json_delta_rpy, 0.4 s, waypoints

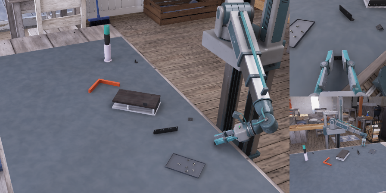R 422 462 29, 71 -49 -50, -57 -82 0, 21. Base. Camera 1324 1510 1097, -38 -75 -54, -90 44 2

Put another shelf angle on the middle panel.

{"arm": {"position": {"x": -0.7, "y": -0.2, "z": -0.9}, "rotation": {"roll": 14.3, "pitch": 19.2, "yaw": 2.5}, "grip": 0.19}}
